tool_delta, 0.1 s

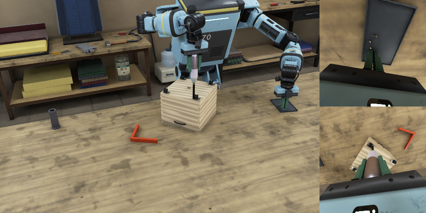R 132 533 1350, -1 100 -1, -95 -1 -31, 32. L 637 847 1519, 0 100 -1, 100 0 2, 4. Base. Camera 1622, -2 47 88, 100 5 0

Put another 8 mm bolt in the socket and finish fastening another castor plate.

R500499503501500500468 L497500501500500500503 B500500500
